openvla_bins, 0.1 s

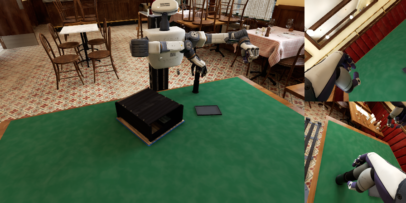R 319 -189 1243, 2 81 58, 98 11 -19, 47, tips 15 15 124, 24 76 125, 7 77 125, -10 41 62, -22 39 56. L 567 -224 1057, 5 100 5, 0 -5 100, 2, tips 18 -35 107, 18 -60 108, 6 -43 74, -10 -41 66, -21 -39 59. Base. Camera 1441, -4 -83 -55

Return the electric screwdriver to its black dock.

128 122 123 128 128 128 120 128 128 128 128 128 128 128 128 128 128 128 129 129 128 129 128 128 128 128 128 128 6 128 128 128 128 128 128 128 128 128 128 128 128 128 128 128 128 128 128
